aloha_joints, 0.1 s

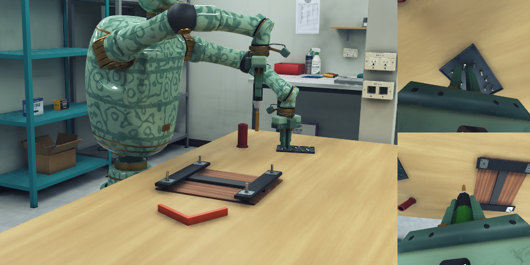R joints 123 14 -108 82 144 -99 74, 528 -44 269, 0 0 -100, 34 -94 0, 30. L joints 83 53 -96 90 103 -83 29, 515 323 15, 0 0 -100, 57 82 0, 12. Torso joints 273. Base. Camera 1163 -1779 502, -43 88 -20, 90 44 2
[1.452, 0.920, -1.681, 1.567, 1.799, -1.453, 0.503, 0.11, 2.151, 0.238, -1.877, 1.426, 2.515, -1.721, 1.283, 0.27, 0.273, 0.000, 0.000, 0.000]

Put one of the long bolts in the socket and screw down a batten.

[1.453, 0.918, -1.680, 1.563, 1.801, -1.454, 0.501, 0.06, 2.152, 0.238, -1.877, 1.426, 2.517, -1.722, 1.284, 0.00, 0.273, 0.000, 0.000, 0.000]
